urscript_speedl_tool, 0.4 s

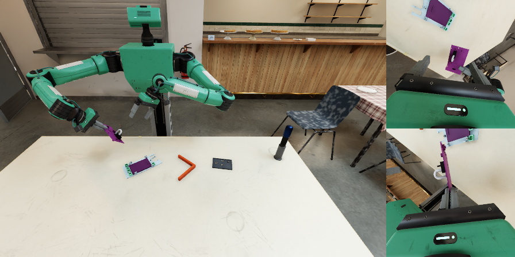R -460 522 761, 47 77 44, -66 64 -41, 2. L -272 464 791, -53 81 -26, -44 -52 -73, 102. Base. Camera 1510, 1 56 83, 100 -1 0

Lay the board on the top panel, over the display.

speedl(in_tool([0.055, -0.105, 0.038, 0.40, -0.11, 0.08]), a=5) # right
rq_move(255) # right
speedl(in_tool([-0.062, 0.022, 0.085, -0.10, -0.06, -0.07]), a=5) # left
rq_move(19) # left
set_base([0.000, 0.000, 0.000])
